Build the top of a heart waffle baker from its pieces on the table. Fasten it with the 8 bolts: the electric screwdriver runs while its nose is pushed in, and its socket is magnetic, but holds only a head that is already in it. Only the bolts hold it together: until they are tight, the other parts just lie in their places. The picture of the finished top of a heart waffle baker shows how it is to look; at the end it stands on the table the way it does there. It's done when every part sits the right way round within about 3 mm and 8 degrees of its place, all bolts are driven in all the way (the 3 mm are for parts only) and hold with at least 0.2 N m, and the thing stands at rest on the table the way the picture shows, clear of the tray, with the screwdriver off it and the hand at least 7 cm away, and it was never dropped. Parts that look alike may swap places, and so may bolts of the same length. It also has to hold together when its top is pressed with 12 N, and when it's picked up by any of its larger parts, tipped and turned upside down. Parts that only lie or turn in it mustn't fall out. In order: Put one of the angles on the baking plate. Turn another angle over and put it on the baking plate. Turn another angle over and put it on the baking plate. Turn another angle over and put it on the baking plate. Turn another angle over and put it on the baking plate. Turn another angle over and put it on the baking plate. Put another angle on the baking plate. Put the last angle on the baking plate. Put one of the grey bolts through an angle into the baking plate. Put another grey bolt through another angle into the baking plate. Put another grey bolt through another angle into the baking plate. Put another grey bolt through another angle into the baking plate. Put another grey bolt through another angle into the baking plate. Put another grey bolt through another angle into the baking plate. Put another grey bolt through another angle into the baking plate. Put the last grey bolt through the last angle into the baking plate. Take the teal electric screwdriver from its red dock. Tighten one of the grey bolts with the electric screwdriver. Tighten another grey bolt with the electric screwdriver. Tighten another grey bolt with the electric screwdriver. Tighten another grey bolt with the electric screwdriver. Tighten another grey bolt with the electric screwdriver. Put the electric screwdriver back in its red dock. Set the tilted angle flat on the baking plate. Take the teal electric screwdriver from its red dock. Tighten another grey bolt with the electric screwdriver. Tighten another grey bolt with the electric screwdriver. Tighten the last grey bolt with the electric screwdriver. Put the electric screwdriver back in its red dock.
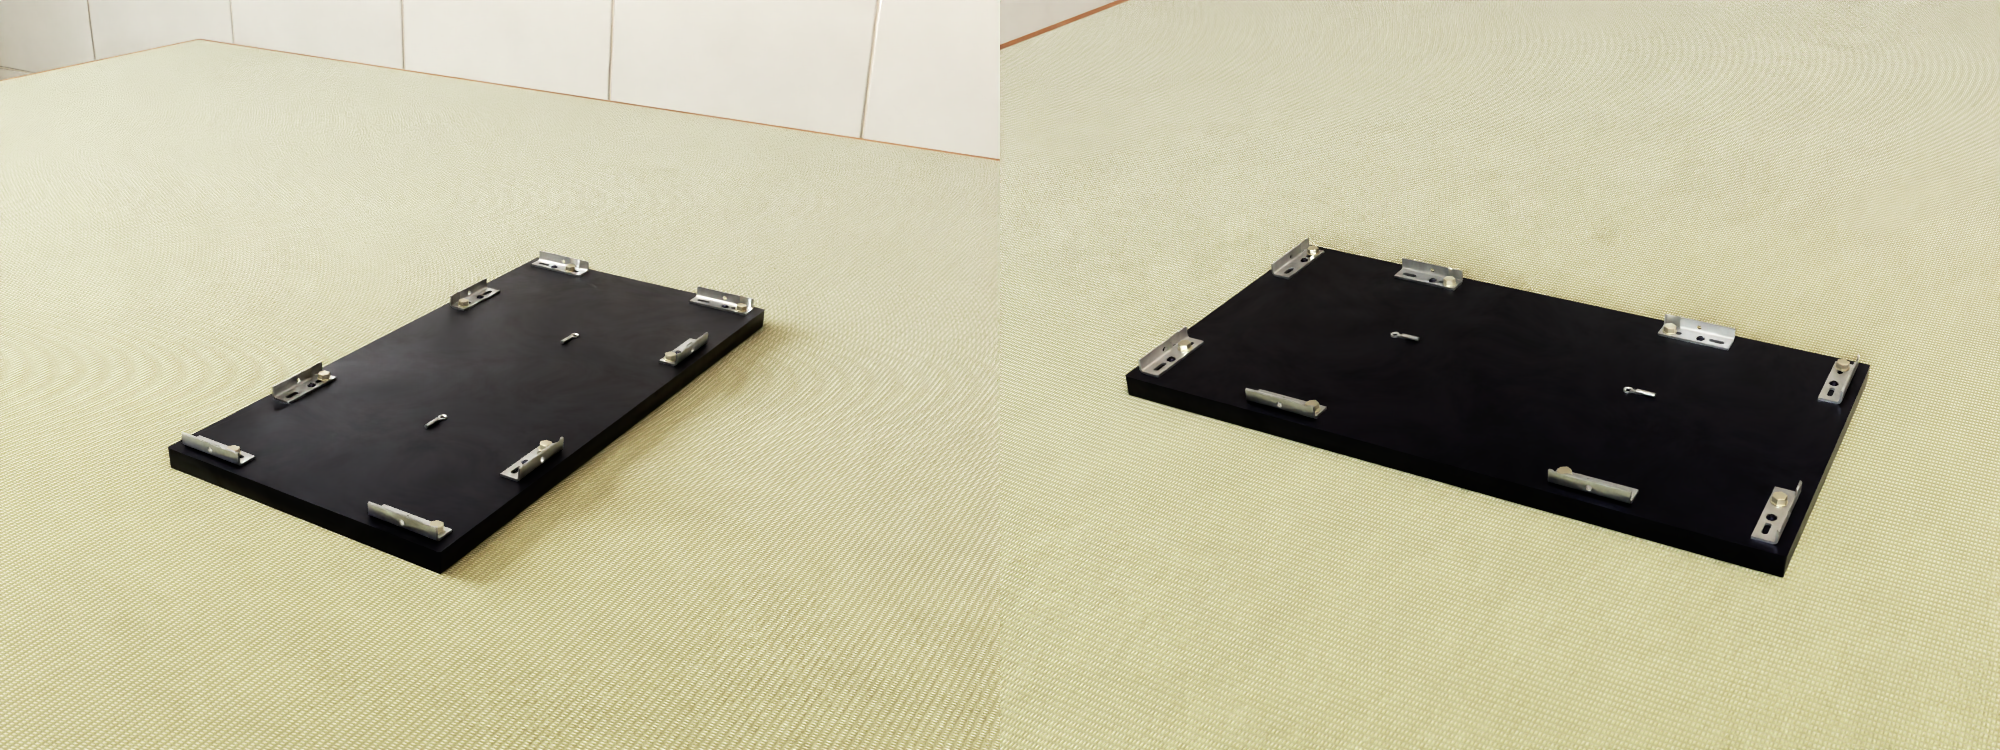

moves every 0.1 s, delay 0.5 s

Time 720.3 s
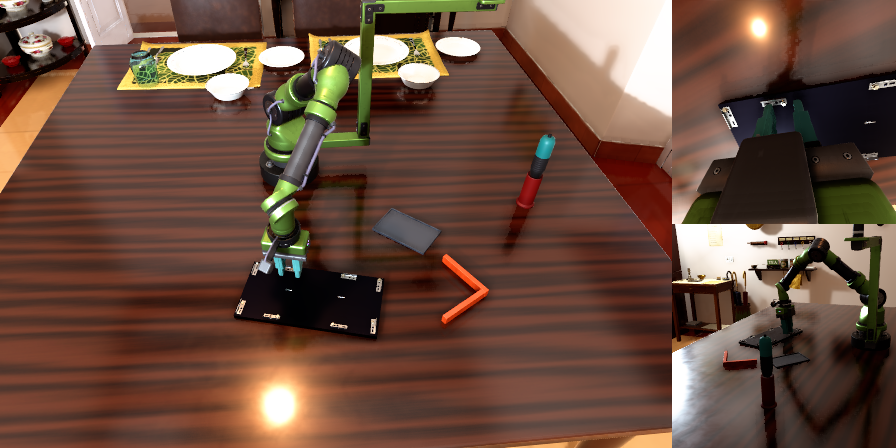C544 R473709429502599511599500483035e500608481

hold
hold
hold
hold
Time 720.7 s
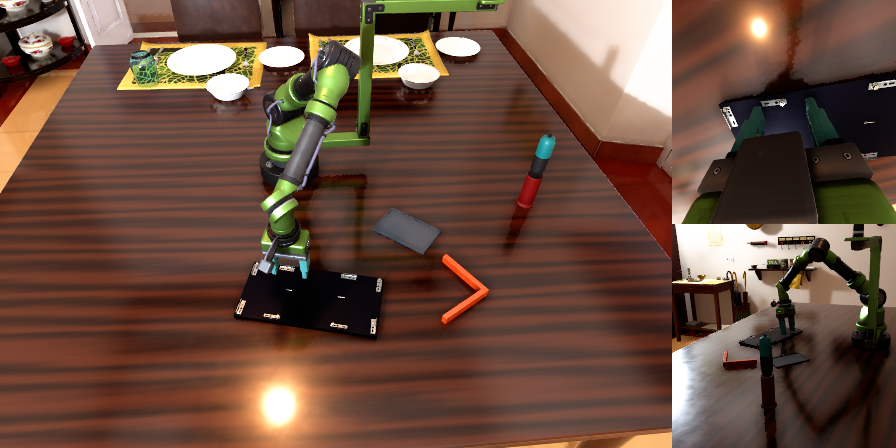C544 R473708429502599511599500483061e500608481

hold
hold
hold
hold
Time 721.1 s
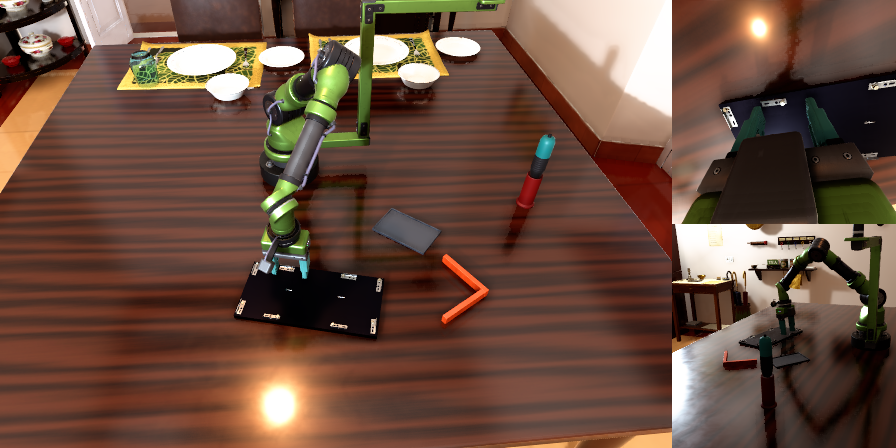C544 R473708429502599511599500483061e500608481

hold
hold
hold
hold
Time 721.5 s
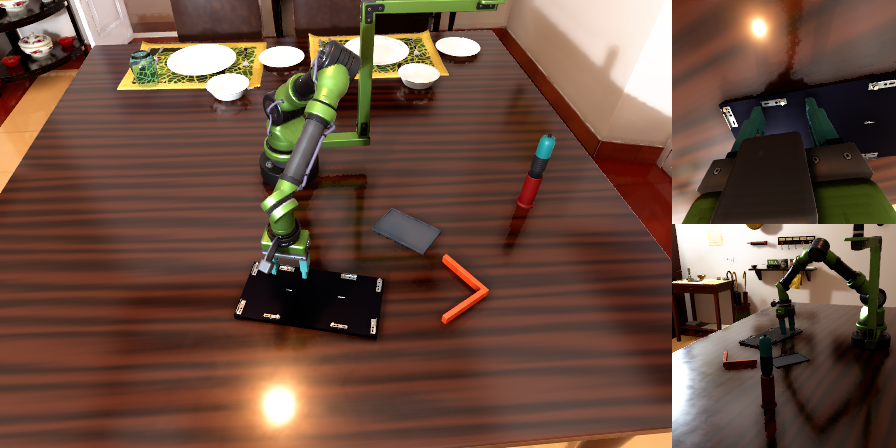C544 R473708429502599511599500483061e500608481

hold
hold
hold
hold
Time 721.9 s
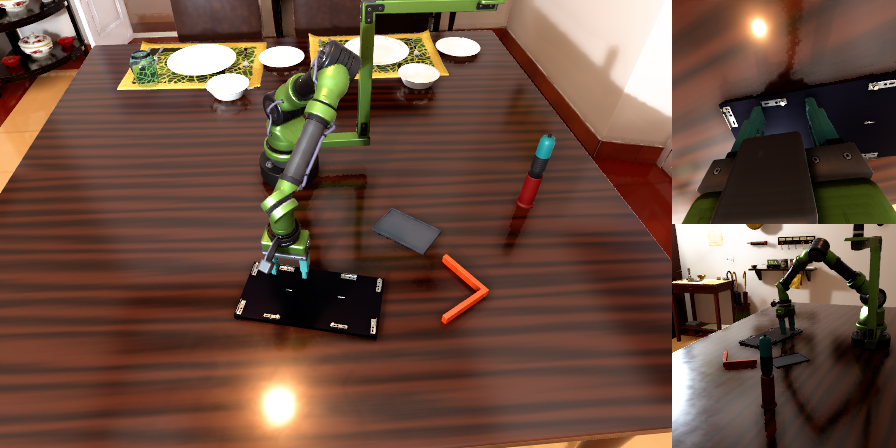C544 R473708429502599511599500483061e500608481

hold
hold
hold
hold
